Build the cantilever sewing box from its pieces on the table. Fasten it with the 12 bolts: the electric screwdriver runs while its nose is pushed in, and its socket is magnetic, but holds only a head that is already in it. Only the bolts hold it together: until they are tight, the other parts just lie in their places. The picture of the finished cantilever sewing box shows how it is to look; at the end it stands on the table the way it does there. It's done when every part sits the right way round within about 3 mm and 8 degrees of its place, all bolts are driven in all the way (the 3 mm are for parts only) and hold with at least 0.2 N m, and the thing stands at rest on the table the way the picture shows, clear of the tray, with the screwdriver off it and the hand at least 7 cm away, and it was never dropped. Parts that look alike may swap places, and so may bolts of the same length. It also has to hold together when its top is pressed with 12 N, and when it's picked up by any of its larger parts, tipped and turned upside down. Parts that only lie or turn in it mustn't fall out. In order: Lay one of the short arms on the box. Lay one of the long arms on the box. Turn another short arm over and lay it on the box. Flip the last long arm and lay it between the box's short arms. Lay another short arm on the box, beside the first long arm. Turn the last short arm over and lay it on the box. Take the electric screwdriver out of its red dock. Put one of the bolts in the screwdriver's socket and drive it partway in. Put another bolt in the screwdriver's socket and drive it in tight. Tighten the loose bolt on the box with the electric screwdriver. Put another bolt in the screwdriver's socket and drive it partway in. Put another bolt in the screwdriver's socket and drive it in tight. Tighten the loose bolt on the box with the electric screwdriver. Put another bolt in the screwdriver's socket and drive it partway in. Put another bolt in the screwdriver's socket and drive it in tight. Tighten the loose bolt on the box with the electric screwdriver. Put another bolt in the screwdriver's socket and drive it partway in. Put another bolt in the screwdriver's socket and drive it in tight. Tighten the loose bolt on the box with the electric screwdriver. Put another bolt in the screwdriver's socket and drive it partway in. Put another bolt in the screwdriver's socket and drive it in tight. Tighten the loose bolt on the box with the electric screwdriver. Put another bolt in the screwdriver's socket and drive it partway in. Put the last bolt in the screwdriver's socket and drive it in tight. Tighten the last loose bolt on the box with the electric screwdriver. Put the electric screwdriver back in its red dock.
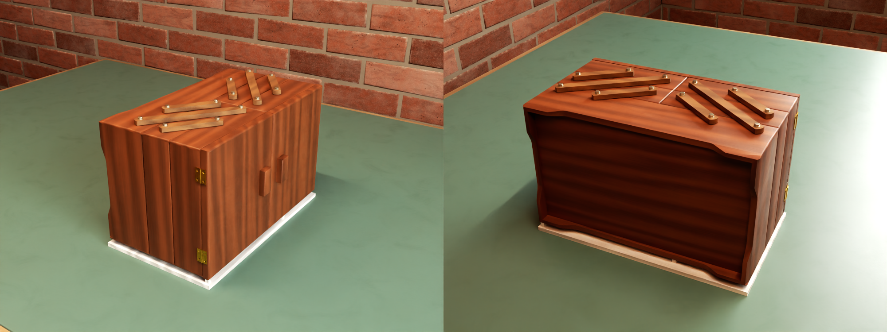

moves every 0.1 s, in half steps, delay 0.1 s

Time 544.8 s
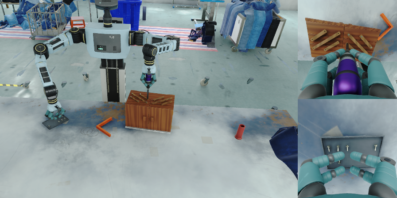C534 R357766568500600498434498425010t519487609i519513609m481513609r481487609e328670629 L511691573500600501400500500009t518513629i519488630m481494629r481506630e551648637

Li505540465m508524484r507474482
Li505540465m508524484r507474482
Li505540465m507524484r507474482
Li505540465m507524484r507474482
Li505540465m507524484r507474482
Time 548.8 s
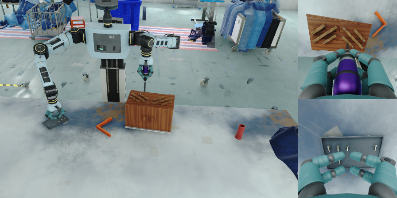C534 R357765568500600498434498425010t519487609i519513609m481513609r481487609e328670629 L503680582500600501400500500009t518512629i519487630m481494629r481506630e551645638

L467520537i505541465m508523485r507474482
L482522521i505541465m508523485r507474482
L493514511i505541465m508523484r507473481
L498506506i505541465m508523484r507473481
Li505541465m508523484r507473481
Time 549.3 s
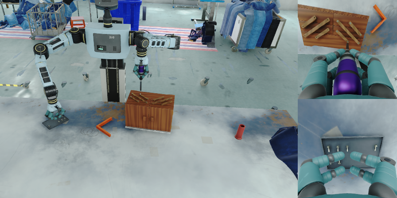C534 R358766568500600498434498425010t519487609i519513609m481513609r481487609e328670629 L499683587500600502400500500009t518512629i519487630m481494629r481506630e552646638

Li505541465m508523485r507474482
Li505541465m508523485r507474482
Li505541465m508523484r507473481
Li505541465m508523484r507473481
Li505541465m508523484r507473481
Li505541465m508523485r507474482
Li505541465m508523485r507474482
Li505541465m508523484r507473481
Li505541465m508523484r507473481
Li505541465m508523484r507473481
Li505541466m508523485r507474482
Li505541466m508523485r507474482
Li505541465m508523484r507473481
Li505541465m508523484r507473481
Li505541465m508523484r507473481
Li505541466m508523485r507473482
Li505541466m508523485r507473482
Li505541465m508523484r507473481
Li505541465m508523484r507473481
L500498502i505541465m508523484r507474481
L500508498i505541466m508523485r507474482
L500518496i505541466m508523485r507473482
L500522496i505541465m508523484r507473481
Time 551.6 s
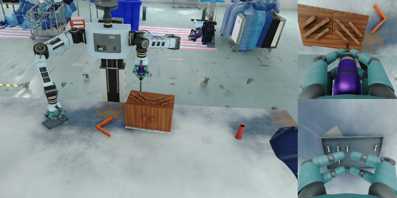C534 R358766568500600498434498425010t519487609i519513609m481513609r481487609e328670629 L499685586500600502400500500009t518512629i519487630m481494629r481506630e552646638

L500518498i505541465m508523484r507473481
L500510500i505541465m508523484r507474481
Li505541466m508523485r507474482
Li505541466m508523485r507473482
Li505541465m508523484r507473481
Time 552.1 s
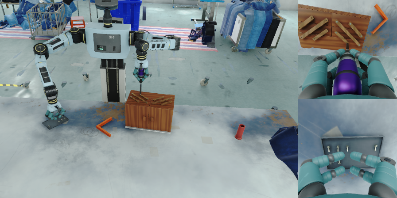C534 R358766568500600498434498425010t519487609i519513609m481513609r481487609e328670629 L499688585500600502400500500009t518512629i519487630m481494629r481506630e552647638

Li505541465m508523484r507473481
Li505541465m508523484r507473481
Li505541466m508523485r507474482
Li505541466m508523485r507474482
Li505541465m508523484r507473481
Li505541465m508523484r507473481
Li505541465m508523484r507473481
Li505541466m508523485r507473482
L498500504i505541466m508523485r507473482
L498502504i505541465m508523484r507473481
L498504502i505541465m508523484r507473481
L500504502i505541465m508523484r507473481
L500504502i505541466m508523485r507474482
L500496502i505541465m508523484r507474481
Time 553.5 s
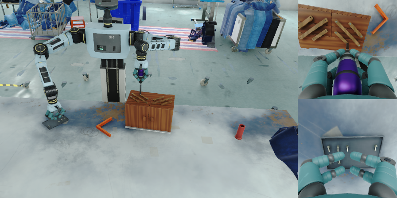C534 R358766568500600498434498425010t519487609i519513609m481513609r481487609e328670629 L499689585500600502400500500009t518512629i519487630m481494629r481506630e552647638

Li505541465m508523484r507473481
Li505541465m508523484r507473481
Li505541466m508523485r507473482
Li506541466m508523485r507473482
Li506541465m508523484r507473481
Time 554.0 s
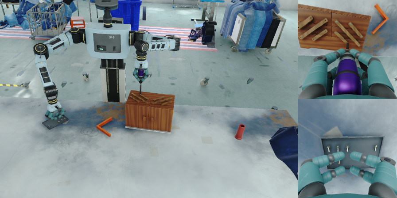C534 R358766568500600498434498425010t519487609i519513609m481513609r481487609e328670629 L499689585500600502400500500009t518512629i519487630m481494629r481506630e552647638

L500498504i506541465m508523484r507473481
Li506541465m508523484r507473481
Li506541466m508523485r507473482
Li506541466m508523485r507474482
Li506541465m508523484r507473481
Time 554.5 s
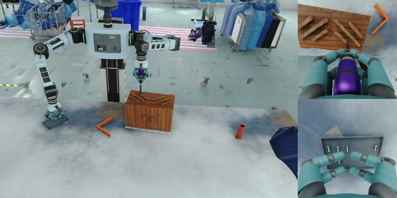C534 R358766568500600498434498425010t519487609i519513609m481513609r481487609e328670629 L499689585500600502400500500009t518512629i519487630m481494629r481506630e552647638

Li506541465m508523484r507473481
L500498502i506541465m508523484r507473481
L500502502i506541466m508523485r507473482
L500504502i506541466m508523485r507473482
L500506502i506541465m508523484r507473481
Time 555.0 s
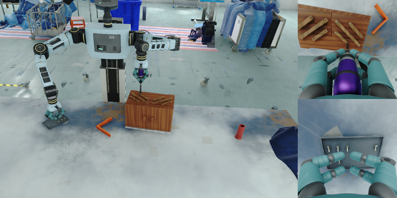C534 R358766568500600498434498425010t519487609i519513609m481513609r481487609e328670629 L499689585500600502400500500009t518512629i519487630m481494629r481506630e552647638

L500510502i506541465m508523484r507474481
L500510502i506541465m508523484r507474481
L500512502i506541465m508523484r507474481
L500512502i506541465m508523484r507474481
Li506541465m508523484r507474481
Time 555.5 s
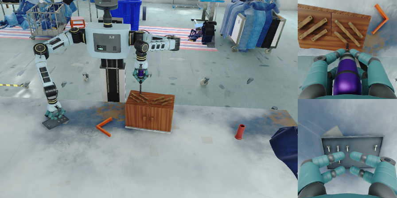C534 R357766568500600498434498425010t519487609i519513609m481513609r481487609e328670629 L499690585501600502400501500009t518512629i519487630m481494629r481506630e552648638

Li506541465m508523484r507474481
L500508502i506541465m508523485r507474482
Li506541465m508523485r507474482
Li506541465m508523484r507474481
L502508502i506541465m508524484r507474481
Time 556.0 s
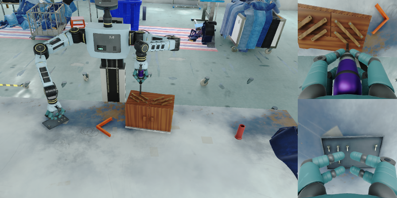C534 R357766568500600498434498425010t519487609i519513609m481513609r481487609e328670629 L499690585501600502400501500009t518512629i519487630m481494629r481506630e552648638

Li506541465m508523484r507474481
L500508502i505541465m508523485r507474482
L500508502i505541465m508523485r507474482
Li505541465m508523484r507474481
L502510502i505541465m508524484r507474481
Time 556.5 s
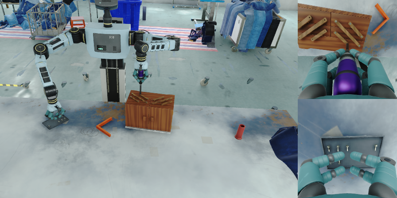C534 R357766568500600498434498425010t519487609i519513609m481513609r481487609e328670629 L499691585501600502400501500009t518512629i519487630m481494629r481506630e552648638

Li505541465m508523484r507474481
Li505541465m508523485r507474482
Li505541465m508523485r507474482
Li505541465m508523485r507474482
Li505541465m508523484r507474481
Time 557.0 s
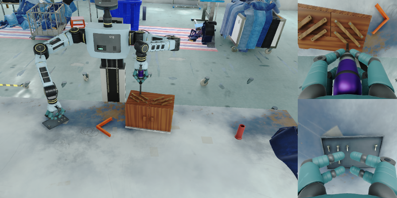C534 R357766568500600498434498425010t519487609i519513609m481513609r481487609e328670629 L499691585501600502400501500009t518512629i519487630m481494629r481506630e552648638

Li505541465m508523484r507474481
Li505541465m508523485r507474482
Li505541465m508523485r507474482
Li505541465m508523485r507474482
Li505541465m508523484r507474481
